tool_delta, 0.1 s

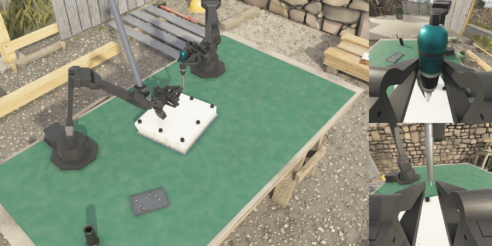R -34 1081 1423, 70 10 71, 71 0 -70, 17. L -21 938 1433, -78 26 -57, -59 -1 80, 31. Camera 1271, -1 67 74, 100 1 0

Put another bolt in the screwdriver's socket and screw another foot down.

R503496480502499499499 L503499500500501500496
